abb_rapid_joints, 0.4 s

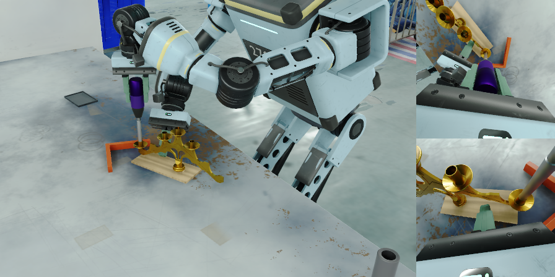R joints 63 22 -58 113 24 -68 26, 501 11 787, 52 48 -71, 67 -74 0, 0. L joints 105 -3 -57 70 62 -115 -57, 548 -34 950, 0 0 -100, 87 -50 0, 36. Torso joints 377. Base. Camera 1000 1012 1442, -48 -73 -48, -84 54 1
T_ROB_R: MoveAbsJ [63.3,22.3,-58.2,113.4,24.0,-68.2,25.6], vmax, fine, tool0;
T_ROB_R: g_MoveTo 0.0;
T_ROB_L: MoveAbsJ [104.7,-3.4,-57.1,70.3,61.9,-115.3,-56.7], vmax, fine, tool0;
T_ROB_L: g_MoveTo 36.5;
Set_torso [376.7];
Set_base [0.0,0.0,0.0];

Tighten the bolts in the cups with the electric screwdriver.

T_ROB_L: MoveAbsJ [104.8,-3.5,-57.1,70.1,62.0,-115.4,-56.6], vmax, fine, tool0;
T_ROB_L: g_MoveTo 0.3;
